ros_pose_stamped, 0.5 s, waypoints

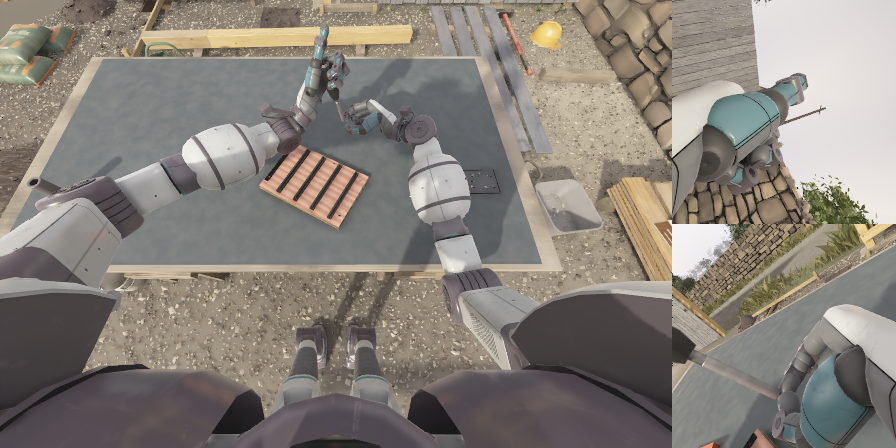R 723 -23 128, -6 94 -32, 100 4 -7, 0, tips 24 50 133, 28 65 135, 9 55 82. L 688 -41 339, -18 -86 48, -98 10 -18, 0, tips 88 -116 98, 31 -50 87, 7 -44 75. Base. Head 0 68. Camera 130 0 725, 38 0 -93, 0 -100 0
right_pose: {position: {x: 0.7227, y: -0.0226, z: 0.1278}, orientation: {x: -0.579, y: -0.572, z: -0.380, w: 0.439}}
right_gripper: {position: 0.0000}
right_thumb: {thumb_x: 0.0237, thumb_y: 0.0496, thumb_z: 0.1327}
right_index: {index_x: 0.0278, index_y: 0.0654, index_z: 0.1350}
right_middle: {middle_x: 0.0089, middle_y: 0.0545, middle_z: 0.0822}
left_pose: {position: {x: 0.6880, y: -0.0411, z: 0.3393}, orientation: {x: 0.280, y: -0.427, z: 0.609, w: 0.607}}
left_gripper: {position: 0.0000}
left_thumb: {thumb_x: 0.0875, thumb_y: -0.1158, thumb_z: 0.0979}
left_index: {index_x: 0.0312, index_y: -0.0504, index_z: 0.0872}
left_middle: {middle_x: 0.0070, middle_y: -0.0443, middle_z: 0.0753}
base: {forward: 0.0000, left: 0.0000, turn_left: 0.000}
head: {pan: 0.002, tilt: 1.185}

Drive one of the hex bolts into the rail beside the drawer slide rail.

right_pose: {position: {x: 0.7227, y: -0.0227, z: 0.1286}, orientation: {x: -0.579, y: -0.572, z: -0.381, w: 0.439}}
right_thumb: {thumb_x: 0.0252, thumb_y: 0.0522, thumb_z: 0.1315}
right_index: {index_x: 0.0278, index_y: 0.0633, index_z: 0.1340}
right_middle: {middle_x: 0.0088, middle_y: 0.0545, middle_z: 0.0823}
left_pose: {position: {x: 0.6882, y: -0.0391, z: 0.3488}, orientation: {x: 0.281, y: -0.428, z: 0.607, w: 0.607}}
left_thumb: {thumb_x: 0.0834, thumb_y: -0.1181, thumb_z: 0.0982}
left_index: {index_x: 0.0315, index_y: -0.0508, index_z: 0.0837}
left_middle: {middle_x: 0.0070, middle_y: -0.0455, middle_z: 0.0707}
base: {forward: 0.0000, left: 0.0002, turn_left: 0.000}
